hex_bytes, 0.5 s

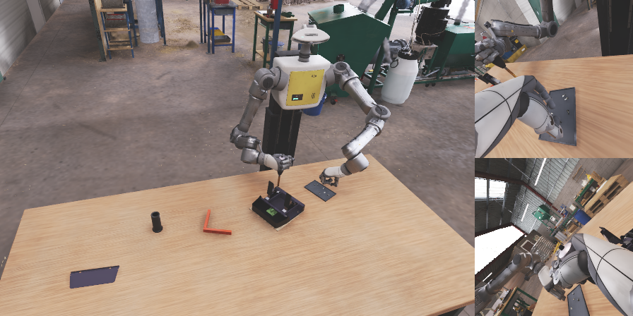R 319 912 1274, 96 -2 28, 28 -2 -96, 0, tips 22 61 116, 21 38 77, 6 37 76, -9 33 70. L 529 1075 1275, 3 100 8, 93 0 -36, 7, tips 17 -34 122, 18 -68 124, 7 -47 80, -11 -43 71. Base. Camera 1892, 2 58 81, 100 -4 0

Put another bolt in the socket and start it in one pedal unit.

8948088107F97FB80FFFF8008008008008008007EC7F57F57FA80180D800800800800800800EE7800800800800800800800800800800800800800800800
